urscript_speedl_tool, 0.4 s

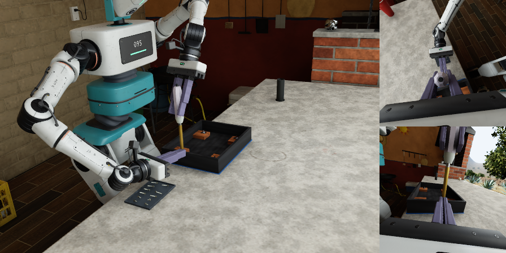R -60 559 1140, 67 9 74, 74 0 -67, 2. L -65 405 1138, -28 90 -34, -75 2 66, 28. Base. Camera 637, -2 38 93, 100 5 0

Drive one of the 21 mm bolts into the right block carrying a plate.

speedl(in_tool([0.000, 0.000, 0.000, 0.00, 0.00, 0.00]), a=5) # right
rq_move(255) # right
speedl(in_tool([0.006, -0.001, -0.012, 0.00, 0.00, 0.00]), a=5) # left
rq_move(255) # left
set_base([0.000, 0.000, 0.000])
